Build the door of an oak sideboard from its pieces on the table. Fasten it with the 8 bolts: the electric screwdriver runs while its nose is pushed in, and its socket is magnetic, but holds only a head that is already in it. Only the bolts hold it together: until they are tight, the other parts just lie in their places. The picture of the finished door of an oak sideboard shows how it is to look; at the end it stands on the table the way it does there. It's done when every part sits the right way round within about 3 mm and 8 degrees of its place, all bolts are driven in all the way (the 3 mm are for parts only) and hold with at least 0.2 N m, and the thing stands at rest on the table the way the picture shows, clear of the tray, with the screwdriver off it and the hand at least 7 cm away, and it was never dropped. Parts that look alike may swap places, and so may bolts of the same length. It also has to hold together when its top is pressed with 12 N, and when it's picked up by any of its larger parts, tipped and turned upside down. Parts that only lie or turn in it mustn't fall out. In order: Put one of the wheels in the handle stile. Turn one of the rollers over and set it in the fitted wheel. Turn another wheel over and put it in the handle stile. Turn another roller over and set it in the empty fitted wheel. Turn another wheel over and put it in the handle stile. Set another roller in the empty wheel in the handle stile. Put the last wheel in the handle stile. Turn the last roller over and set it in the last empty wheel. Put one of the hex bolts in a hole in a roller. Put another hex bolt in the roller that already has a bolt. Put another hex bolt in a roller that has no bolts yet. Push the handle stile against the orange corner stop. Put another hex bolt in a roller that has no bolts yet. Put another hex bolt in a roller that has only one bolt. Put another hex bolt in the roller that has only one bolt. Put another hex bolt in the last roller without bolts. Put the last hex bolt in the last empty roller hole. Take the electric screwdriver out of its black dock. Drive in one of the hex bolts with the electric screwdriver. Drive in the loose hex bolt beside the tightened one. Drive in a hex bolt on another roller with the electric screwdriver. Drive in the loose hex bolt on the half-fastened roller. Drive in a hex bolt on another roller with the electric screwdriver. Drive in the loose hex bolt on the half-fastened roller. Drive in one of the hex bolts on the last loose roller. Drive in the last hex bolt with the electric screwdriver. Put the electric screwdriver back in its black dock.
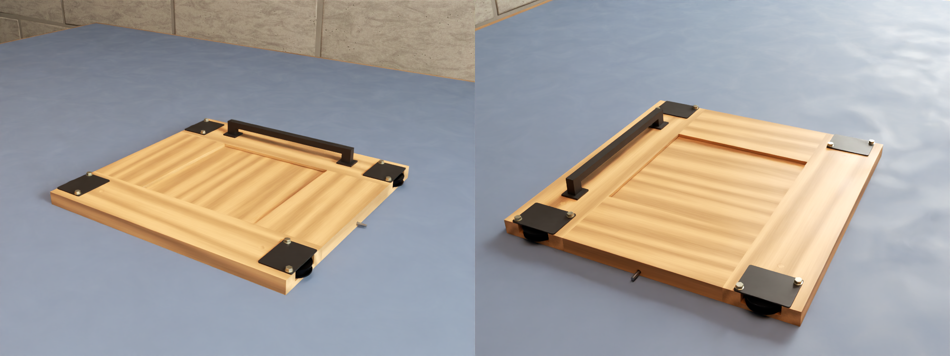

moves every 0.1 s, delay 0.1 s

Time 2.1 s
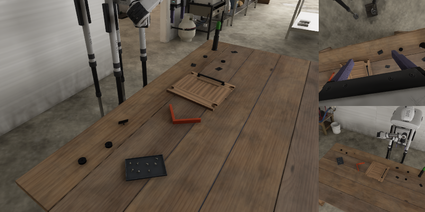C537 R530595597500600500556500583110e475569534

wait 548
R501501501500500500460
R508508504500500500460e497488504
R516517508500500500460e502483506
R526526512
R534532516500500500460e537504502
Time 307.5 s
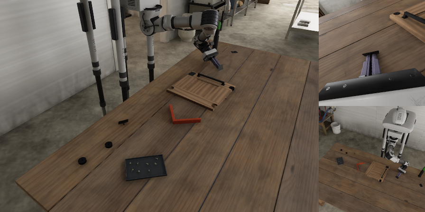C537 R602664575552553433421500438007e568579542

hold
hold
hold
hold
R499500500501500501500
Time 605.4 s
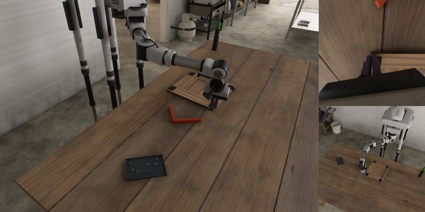C537 R569662462508598518409500541005e485600495

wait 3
R500500500500498500500
R500501500500494500500
R500502500500490500500
R500503500500488500500
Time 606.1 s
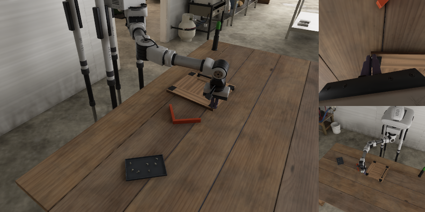C537 R569662462507598518407500536005e486600495

R500502500500488500500
R501501500500488500500
R502502500500488500500
R501502500500488500500
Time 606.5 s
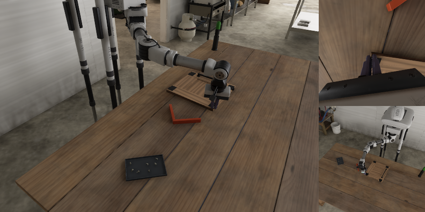C537 R569662462504598519402500519005e489600496

R501502501500488500500
R501502501500488500500
R500502501500487500500
R500502501500487500500
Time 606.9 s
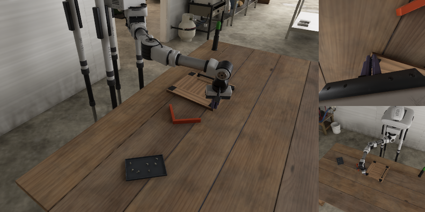C537 R570662462500598520400500502005e492600497

R500502501500488500500
R500502501500488500500
R499502500500488500500
R500502500500488501500
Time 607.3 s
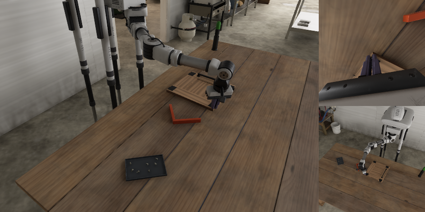C537 R570662462497598519401500484005e494600497

R500502499500488501500
R501502499500487500500
R501502499500487500500
R501501499500488500500
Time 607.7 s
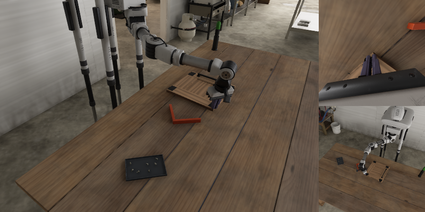C537 R570662462494598519406500467005e497600498

R502501499499488500500
R502501500499488500500
R502501501500488500500
R500502501500488500500
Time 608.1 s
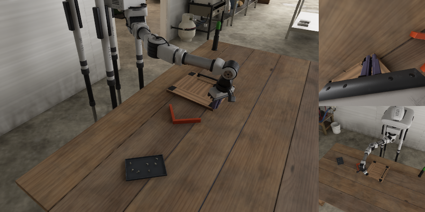C537 R570662462491598517412500453005e499599499

R499502501500489500500
hold
R500501500500498500500
hold
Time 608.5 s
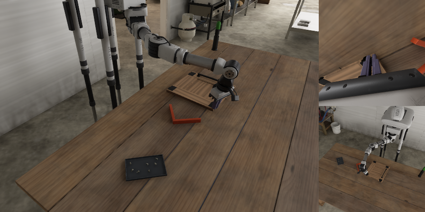C537 R570662462489598516419500441005e500599499

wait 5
R500501500500501500500
R499501500500508500500
R499502500500515500500
R499502500500520500500
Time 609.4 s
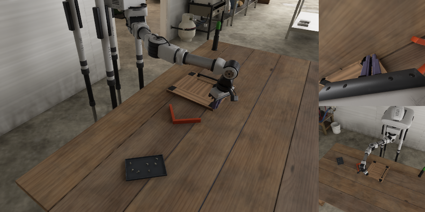C537 R570662462491598517414500450005e499599499

R499502500500521500500
R499502500500520500500
R499502500500520500500
R499502500501520501500
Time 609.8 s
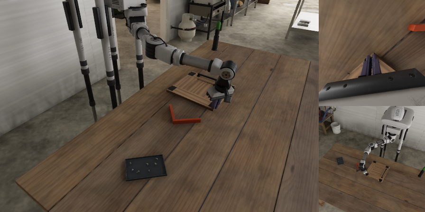C537 R570662462496598518403500476005e495600498

R499502501501521501500
R499502501500521500500
R499502501500520500500
R499502501500520500500
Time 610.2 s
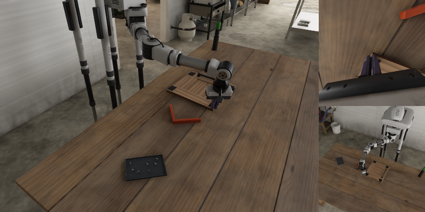C537 R569662462501598519400500502005e492600497

R499502501500520500500
R499502501500521500500
R499502501501521501500
R499502501501520501500
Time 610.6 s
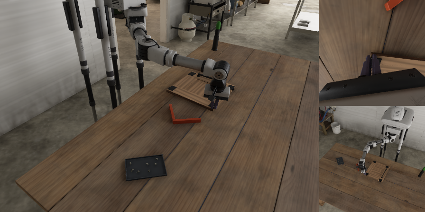C537 R569662462507598518406500534005e486600495

R499501501500520500500
R499501501500520500500
R499501501500520500500
R499501501500521500500
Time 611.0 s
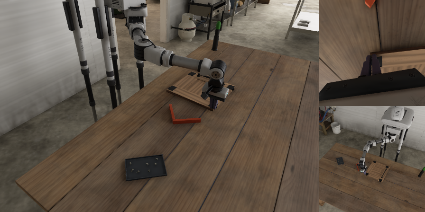C537 R569662462512598516419500559005e482600495

R499501502500521500500
R499501502501520500500e490503499
R499501502501520500500
R500501501500520501500
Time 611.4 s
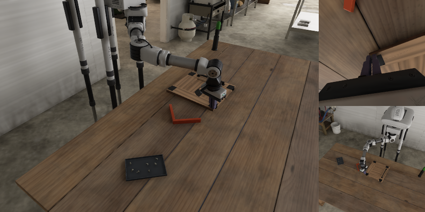C537 R568662462516598512440500580005e477600494

R500501501500520501500
R500501501501520500500
R500501501501520500500
R500501501500520500500
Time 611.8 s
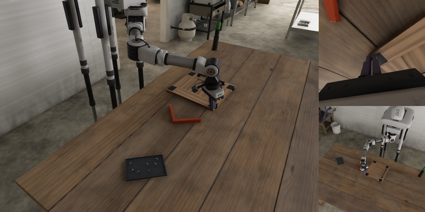C537 R568662463518598507466500594005e474600494

R500501501500520500500
R500500501500521500500
R500500501500519500500
R500499501500512500500
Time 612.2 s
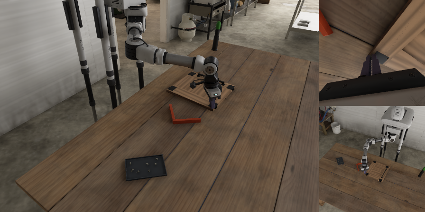C537 R568662463519598501494500600005e472598494

hold
R500498500
R500497500
hold
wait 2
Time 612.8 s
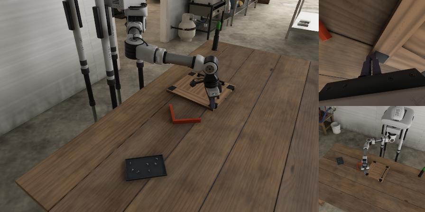C537 R568662463519598501497500600005e472598493

hold
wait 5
R500499500
R500500500500500500515
R500500500500500500507
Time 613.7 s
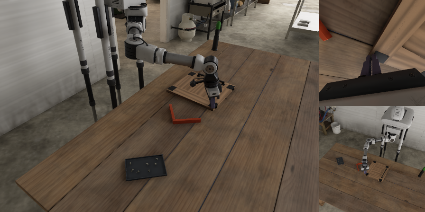C537 R568662463519598501497500600005e472598493

hold
hold
hold
hold
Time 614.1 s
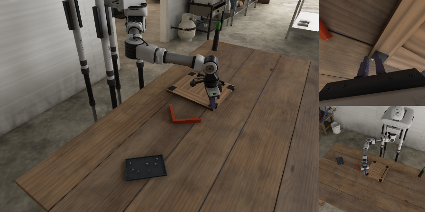C537 R568662463519598501497500600012e472598493

hold
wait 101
R500497500
R499490501
R498484500
